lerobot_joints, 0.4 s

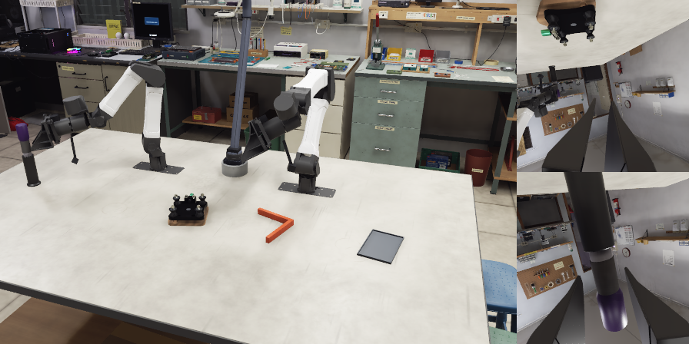R joints -53 -9 146 -37 91 0, 315 -639 146, 58 -80 -16, 81 59 0, 50. L joints 4 -31 127 33 40 -55, 333 172 212, 44 -80 -41, 88 30 36, 18. Camera 1578 656 777, -86 -30 -41, -33 94 -1
{"right_j1.pos": -52.5, "right_j2.pos": -9.1, "right_j3.pos": 145.8, "right_j4.pos": -37.4, "right_j5.pos": 91.2, "right_j6.pos": 0.1, "right_grip.pos": 67, "left_j1.pos": 4.2, "left_j2.pos": -31.0, "left_j3.pos": 127.0, "left_j4.pos": 33.4, "left_j5.pos": 39.9, "left_j6.pos": -55.3, "left_grip.pos": 24}

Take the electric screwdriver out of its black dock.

{"right_j1.pos": -52.4, "right_j2.pos": -3.1, "right_j3.pos": 141.5, "right_j4.pos": -39.0, "right_j5.pos": 91.2, "right_j6.pos": 0.3, "right_grip.pos": 67, "left_j1.pos": 4.2, "left_j2.pos": -31.0, "left_j3.pos": 127.0, "left_j4.pos": 33.4, "left_j5.pos": 39.9, "left_j6.pos": -55.3, "left_grip.pos": 24}
